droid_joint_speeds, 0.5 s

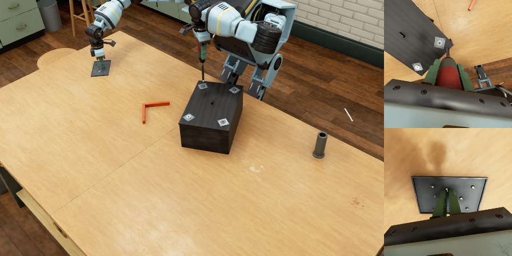R joints 120 66 -115 73 -82 66 -147, 516 -547 15, 0 1 -100, 47 89 1, 7. L joints 138 34 -84 120 -68 96 58, 383 110 284, 0 1 -100, -49 -87 -1, 36. Torso joints 381. Base. Camera 1449 1183 1210, -50 -55 -67, -70 71 -6

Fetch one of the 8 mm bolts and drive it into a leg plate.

[0.00, 0.00, 0.00, 0.01, 0.00, 0.00, 0.01, 1.00, -0.01, 0.00, 0.00, 0.00, -0.01, 0.00, 0.00, 0.99, 0.000, 0.000, 0.000, 0.000]
